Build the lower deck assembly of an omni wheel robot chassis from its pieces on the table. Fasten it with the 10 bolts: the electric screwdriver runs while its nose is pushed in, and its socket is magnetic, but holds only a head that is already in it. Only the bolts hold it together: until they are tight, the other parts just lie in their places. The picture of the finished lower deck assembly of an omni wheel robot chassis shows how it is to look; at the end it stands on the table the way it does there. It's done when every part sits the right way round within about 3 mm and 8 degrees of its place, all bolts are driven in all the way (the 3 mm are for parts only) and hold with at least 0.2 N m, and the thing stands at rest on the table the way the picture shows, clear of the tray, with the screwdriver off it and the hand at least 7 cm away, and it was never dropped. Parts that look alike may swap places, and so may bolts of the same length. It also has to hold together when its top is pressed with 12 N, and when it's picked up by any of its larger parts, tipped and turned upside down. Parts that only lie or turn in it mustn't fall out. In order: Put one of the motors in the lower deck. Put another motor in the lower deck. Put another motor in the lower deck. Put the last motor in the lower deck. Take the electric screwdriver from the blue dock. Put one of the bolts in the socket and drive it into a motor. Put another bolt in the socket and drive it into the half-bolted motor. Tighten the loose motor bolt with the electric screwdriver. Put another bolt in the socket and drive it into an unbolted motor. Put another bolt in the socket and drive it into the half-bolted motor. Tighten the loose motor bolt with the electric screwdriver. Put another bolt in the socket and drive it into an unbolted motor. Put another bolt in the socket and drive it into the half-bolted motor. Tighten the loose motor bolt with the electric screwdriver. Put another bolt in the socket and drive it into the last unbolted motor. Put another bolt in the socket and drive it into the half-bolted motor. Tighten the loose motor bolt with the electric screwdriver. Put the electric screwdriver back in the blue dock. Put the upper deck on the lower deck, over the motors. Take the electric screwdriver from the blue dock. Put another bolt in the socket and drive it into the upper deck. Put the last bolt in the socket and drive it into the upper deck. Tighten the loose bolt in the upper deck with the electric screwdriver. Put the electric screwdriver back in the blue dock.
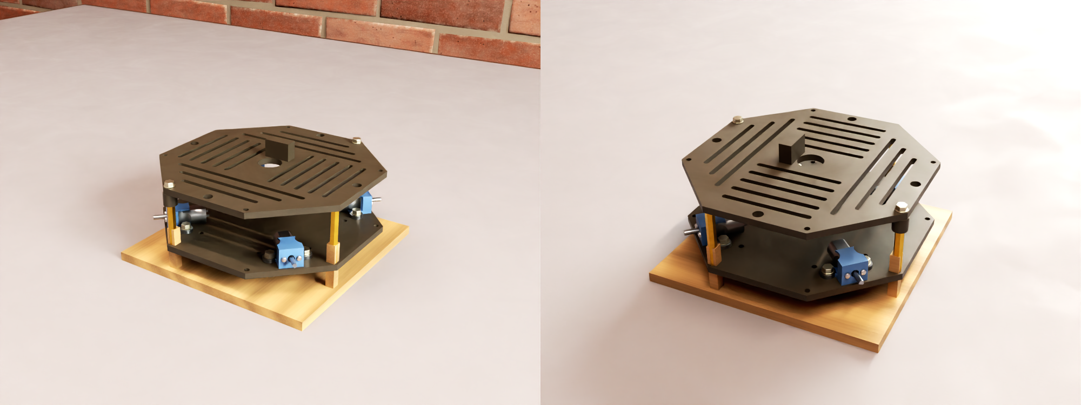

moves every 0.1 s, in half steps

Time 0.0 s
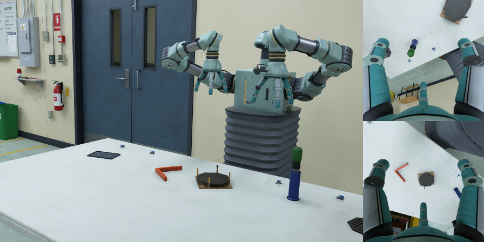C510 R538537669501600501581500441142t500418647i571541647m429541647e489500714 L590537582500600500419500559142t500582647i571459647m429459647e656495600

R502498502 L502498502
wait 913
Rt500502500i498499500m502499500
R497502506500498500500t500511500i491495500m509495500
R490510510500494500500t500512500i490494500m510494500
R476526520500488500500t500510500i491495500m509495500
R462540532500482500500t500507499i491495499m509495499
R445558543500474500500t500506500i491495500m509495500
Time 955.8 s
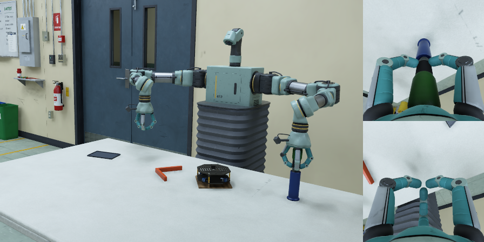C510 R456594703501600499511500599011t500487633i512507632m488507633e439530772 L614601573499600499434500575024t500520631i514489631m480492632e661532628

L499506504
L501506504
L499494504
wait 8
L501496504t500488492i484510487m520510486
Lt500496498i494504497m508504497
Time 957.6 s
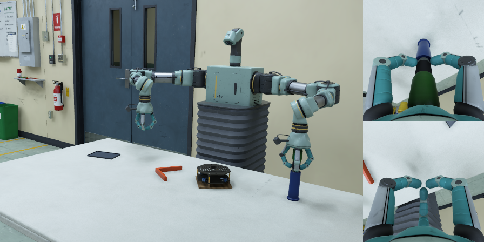C510 R456594703501600499511500599011t500487633i512507632m488507633e439530772 L613602574498600499434500575033t500525632i518487632m477489633e660532628

Lt500512508i520491511m484489511
Lt500514511i516493511m489491510
Li509497507
hold
Lt500504502
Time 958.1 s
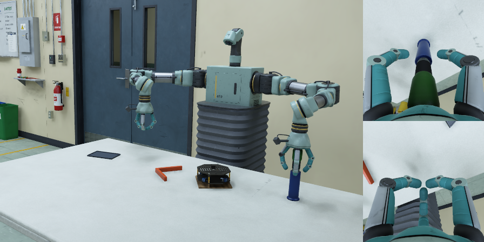C510 R456594703501600499511500599011t500487633i512507632m488507633e439530772 L613602574498600499434500575066t500540644i536479643m464480643e660532628

Lt500501500
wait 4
L502498502
hold
hold
hold
L500492502
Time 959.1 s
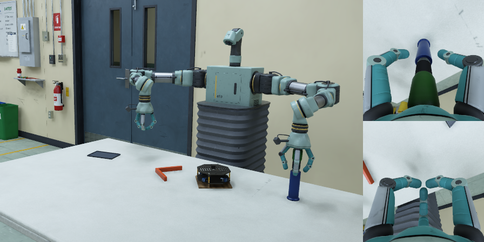C510 R456594703501600499511500599011t500487633i512507632m488507633e439530772 L613602574498600499434500575067t500541643i536479643m464480643e660532628

L500482502
L500462502
L500442502
L500422502
L500408502
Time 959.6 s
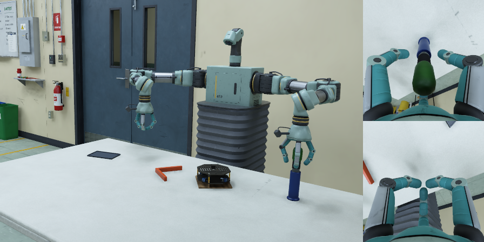C510 R456594703501600499511500599011t500487633i512507632m488507633e439530772 L613593573498600499434500575067t500541643i536479643m464480643e661529628

L500400502
L500398500
L502404500
L502416502
L502436502
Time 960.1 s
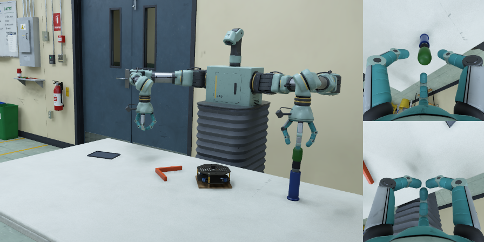C510 R456594703501600499511500599011t500487633i512507632m488507633e439530772 L614575573498600499434500575067t500541643i536479643m464480643e661522628

L501454504
L501472504
hold
hold
hold
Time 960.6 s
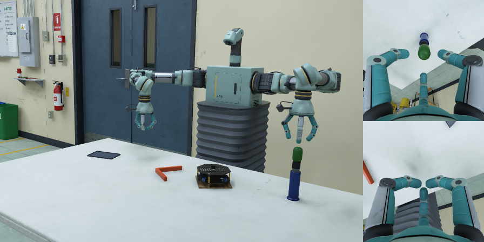C510 R456594703501600499511500599011t500487633i512507632m488507633e439530772 L614571573499600499434500575067t500541643i536479643m464480643e660520628

hold
hold
hold
hold
hold
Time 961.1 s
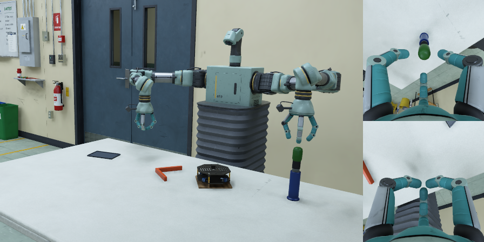C510 R456594703501600499511500599011t500487633i512507632m488507633e439530772 L614571573499600499434500575067t500541643i536479643m464480643e660520628

hold
hold
hold
hold
hold
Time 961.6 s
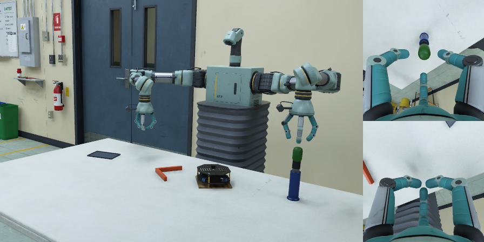C510 R456594703501600499511500599011t500487633i512507632m488507633e439530772 L614571573499600499434500575067t500541643i536479643m464480643e660520628

done
